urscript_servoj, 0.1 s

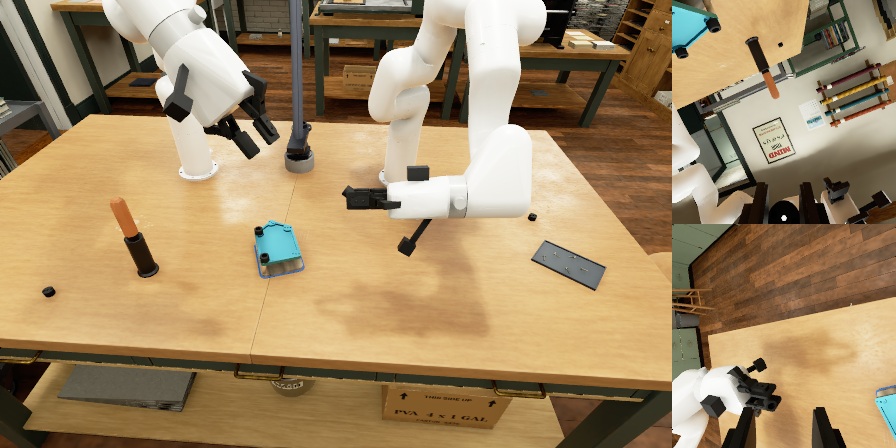R joints 47 10 -22 89 37 55 24, 586 36 1168, 23 60 -77, -13 -77 -63, 38. L joints -31 21 19 113 71 93 23, 547 203 1030, -3 -99 -10, 92 -7 40, 20. Camera 1093 190 1427, -76 -5 -64, -7 100 1
servoj([0.8281, 0.1813, -0.3912, 1.5564, 0.6419, 0.9676, 0.4162]) # right
rq_move(146) # right
servoj([-0.5475, 0.3744, 0.3347, 1.9682, 1.2325, 1.6178, 0.4060]) # left
rq_move(197) # left

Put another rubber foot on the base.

servoj([0.8787, 0.1847, -0.4402, 1.5574, 0.6478, 0.9621, 0.4255]) # right
servoj([-0.5065, 0.3836, 0.3731, 1.9703, 1.3680, 1.6206, 0.7441]) # left
rq_move(255) # left
